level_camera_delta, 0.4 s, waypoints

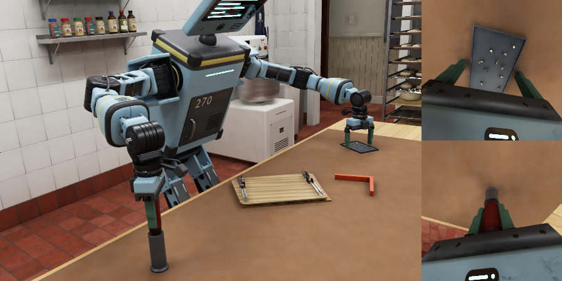R -166 456 880, 0 100 -1, -10 -1 -99, 31. L 639 573 1730, 0 100 0, 95 0 32, 109. Base. Camera 1352, -2 29 96, 100 6 0

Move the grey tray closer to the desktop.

R500500500500500500470 L501512499500500500501
